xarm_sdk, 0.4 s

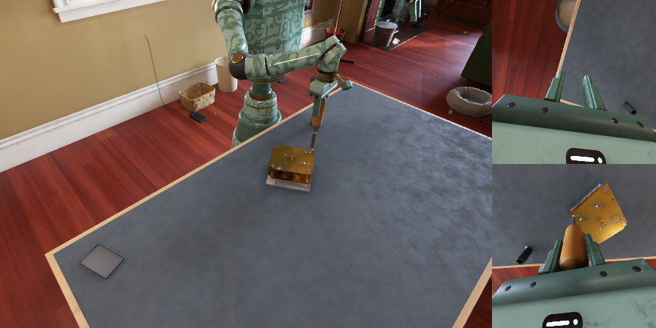R 521 -236 279, -1 1 -100, 13 -99 -1, 37. L 485 438 442, 30 14 -94, 10 -99 -12, 33. Base. Camera 1026 -1047 866, -54 50 -68, 68 74 0
right.set_servo_cartesian([521.1, -236.2, 279.4, -179.5, 0.3, 7.7])
right.set_gripper_position(285)
left.set_servo_cartesian([485.4, 437.5, 441.8, -173.0, -18.2, 3.3])
left.set_gripper_position(252)
base.move(0.0, 0.0, 0.0)

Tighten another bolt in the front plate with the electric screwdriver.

right.set_servo_cartesian([525.0, -234.3, 273.7, -180.1, 0.3, 7.7])
right.set_gripper_position(206)
left.set_servo_cartesian([485.0, 437.7, 442.0, -173.0, -18.2, 3.3])
base.move(0.0, 0.1, 0.0)
